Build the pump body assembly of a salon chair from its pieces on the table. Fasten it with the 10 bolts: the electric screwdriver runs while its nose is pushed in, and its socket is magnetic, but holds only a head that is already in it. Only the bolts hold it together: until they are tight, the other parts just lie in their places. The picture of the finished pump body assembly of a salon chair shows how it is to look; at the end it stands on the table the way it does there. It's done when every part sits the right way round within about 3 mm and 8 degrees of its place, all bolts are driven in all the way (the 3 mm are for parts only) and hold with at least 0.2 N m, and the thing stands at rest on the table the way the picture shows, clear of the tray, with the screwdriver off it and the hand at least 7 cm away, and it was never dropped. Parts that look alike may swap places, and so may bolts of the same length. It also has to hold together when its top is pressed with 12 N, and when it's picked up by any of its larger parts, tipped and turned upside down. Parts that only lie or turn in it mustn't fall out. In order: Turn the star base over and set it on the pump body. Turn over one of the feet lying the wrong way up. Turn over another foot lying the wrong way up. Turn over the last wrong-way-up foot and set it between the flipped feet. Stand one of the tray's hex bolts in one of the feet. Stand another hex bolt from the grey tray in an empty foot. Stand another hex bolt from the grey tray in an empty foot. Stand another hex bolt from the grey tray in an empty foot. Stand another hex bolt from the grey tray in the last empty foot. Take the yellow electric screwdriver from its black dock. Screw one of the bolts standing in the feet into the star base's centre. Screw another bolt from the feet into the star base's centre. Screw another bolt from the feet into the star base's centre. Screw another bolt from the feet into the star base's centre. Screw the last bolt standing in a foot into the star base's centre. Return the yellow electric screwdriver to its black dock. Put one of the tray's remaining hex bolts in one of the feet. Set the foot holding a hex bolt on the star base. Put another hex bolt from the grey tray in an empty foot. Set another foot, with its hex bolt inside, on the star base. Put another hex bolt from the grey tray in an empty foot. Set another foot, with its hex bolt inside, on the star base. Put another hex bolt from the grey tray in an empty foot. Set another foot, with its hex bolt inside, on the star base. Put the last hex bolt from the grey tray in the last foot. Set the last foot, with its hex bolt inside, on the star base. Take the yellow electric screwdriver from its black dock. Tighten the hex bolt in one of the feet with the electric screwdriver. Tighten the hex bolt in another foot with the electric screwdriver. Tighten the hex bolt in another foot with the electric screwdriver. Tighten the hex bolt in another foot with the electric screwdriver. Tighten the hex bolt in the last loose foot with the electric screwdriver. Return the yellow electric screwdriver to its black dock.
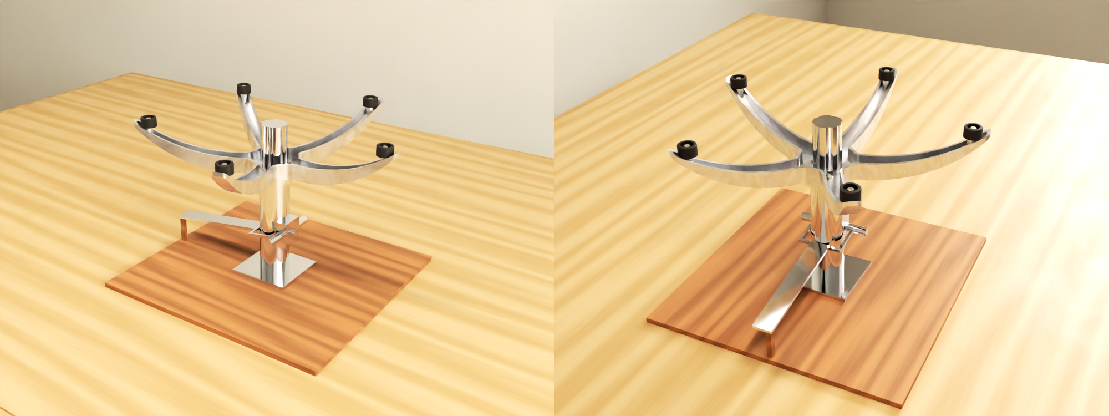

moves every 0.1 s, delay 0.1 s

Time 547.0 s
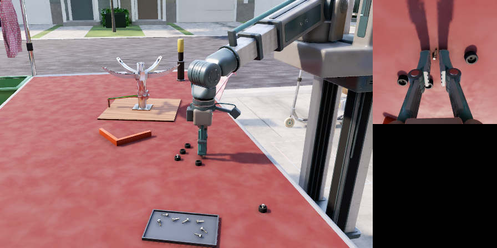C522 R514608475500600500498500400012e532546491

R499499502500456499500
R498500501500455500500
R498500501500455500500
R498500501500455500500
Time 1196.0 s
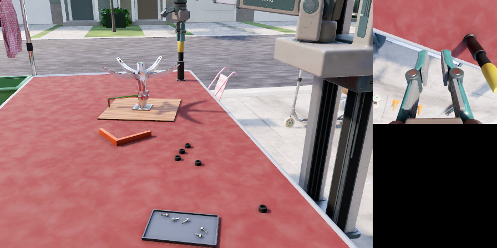C522 R494551670501600502439499579017e513498651

R500502431500482498500
R501502431500481498500
R502502430500480497500
R503503430500480497500
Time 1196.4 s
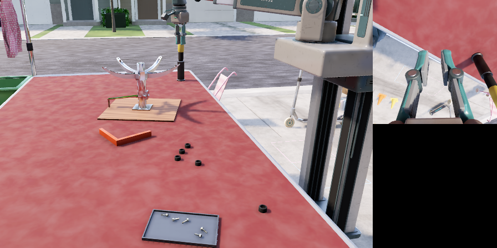C522 R494552651503600503426500567017e514499636

R503503429499479497500
R502503430499479497500
R502503431499478497500
R502502431499477497500
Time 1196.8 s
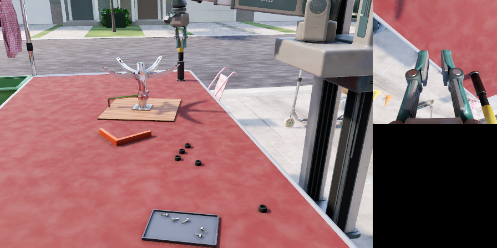C522 R495553626506600504411503546017e515500611

R503502431499477497500
R504501432499477496500
R504500432499477496500
R503500432498476496500
